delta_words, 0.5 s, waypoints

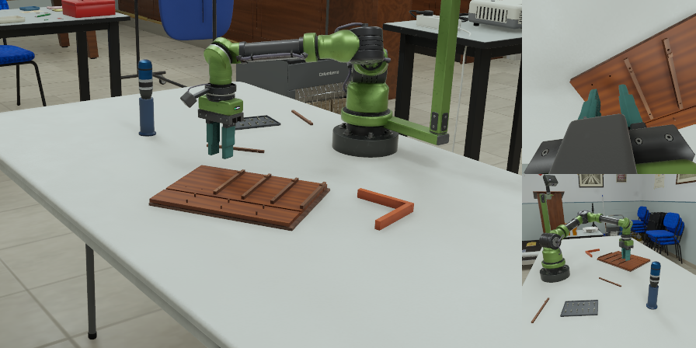R -82 529 1653, 0 100 -1, 77 0 -63, 32. Camera 598, 1 33 94, 100 -2 0

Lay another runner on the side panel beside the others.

R left 12 away 74 cw 20 open 8
